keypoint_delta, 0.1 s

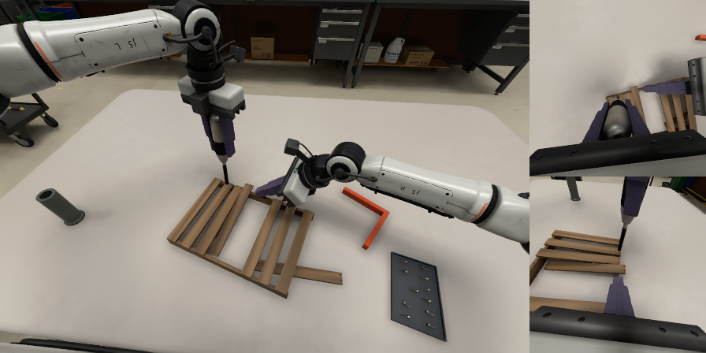R -9 469 366, -63 72 29, 41 -1 91, 0. L -105 350 412, 1 100 4, 87 1 -50, 36. Base. Head 6 48. Camera 510, 0 74 67, 100 0 0

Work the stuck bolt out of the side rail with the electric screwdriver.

R499515499505504497505504497 L500497501470500516531501481 B500500500
